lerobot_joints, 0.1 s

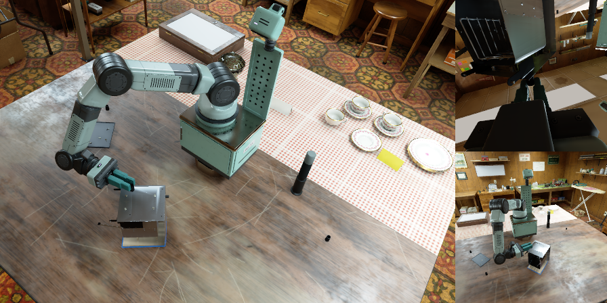R joints 32 66 7 88 51 102 24, 424 -49 220, -21 98 0, -98 -21 0, 14. Camera 862 542 1198, -58 -33 -75, -59 80 10
{"j1.pos": 31.5, "j2.pos": 66.4, "j3.pos": 7.0, "j4.pos": 87.6, "j5.pos": 50.6, "j6.pos": 102.2, "j7.pos": 24.3, "grip.pos": 15}

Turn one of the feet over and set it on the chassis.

{"j1.pos": 31.5, "j2.pos": 67.5, "j3.pos": 6.9, "j4.pos": 87.0, "j5.pos": 50.5, "j6.pos": 101.9, "j7.pos": 24.0, "grip.pos": 0}
